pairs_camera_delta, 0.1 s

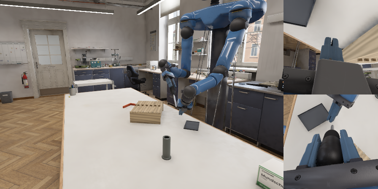R 233 -64 1268, 26 84 -47, -73 -14 -67, 36. L 277 129 1182, -7 65 76, -99 -15 5, 2. Base. Camera 501, -2 -97 -23

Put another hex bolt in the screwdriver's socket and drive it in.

R: position x=+0 y=-1 z=+0 rotation rx=-0.1 ry=+0.0 rz=+0.0 grip=-8 | L: position x=-13 y=-12 z=+6 rotation rx=+6.6 ry=-11.9 rz=-5.7 grip=-2
